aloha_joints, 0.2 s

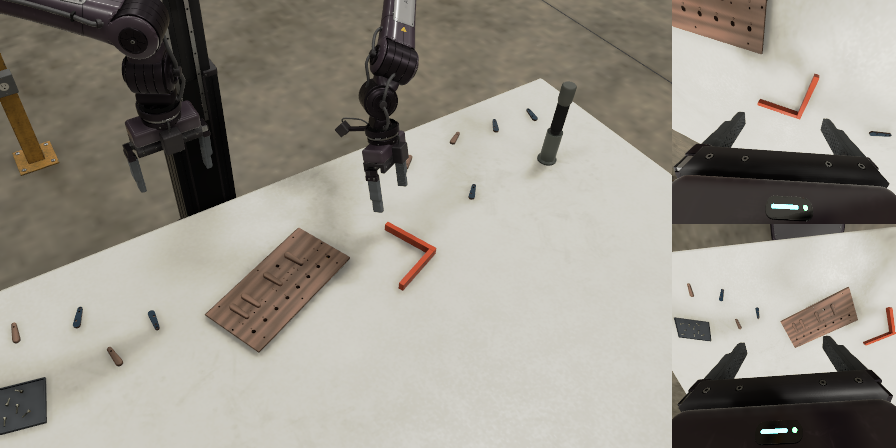R joints 96 45 -106 102 -77 1 147, 471 -201 354, 0 0 -100, 0 100 0, 110. L joints 50 43 -81 81 -43 -32 -39, 545 214 158, 35 -3 -94, -49 84 -21, 110. Torso joints 945. Base. Camera 1348 -391 1148, -58 34 -74, 51 86 0
[0.865, 0.751, -1.410, 1.413, -0.743, -0.563, -0.680, 1.00, 1.671, 0.779, -1.851, 1.788, -1.349, 0.023, 2.573, 1.00, 0.945, 0.000, 0.000, 0.000]

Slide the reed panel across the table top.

[0.910, 0.821, -1.560, 1.449, -0.784, -0.458, -0.834, 1.00, 1.669, 0.779, -1.852, 1.787, -1.347, 0.022, 2.572, 1.00, 0.945, 0.000, 0.000, 0.000]
